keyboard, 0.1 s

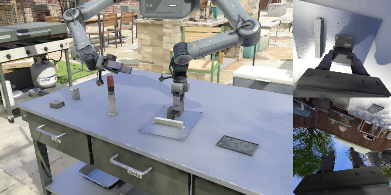R -101 293 1109, 76 1 -65, 56 50 66, 49. L 143 522 1242, -1 100 0, 43 1 90, 55. Base. Camera 601, -1 36 93, 100 3 0

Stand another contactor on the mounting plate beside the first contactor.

L> a1 f5 x14
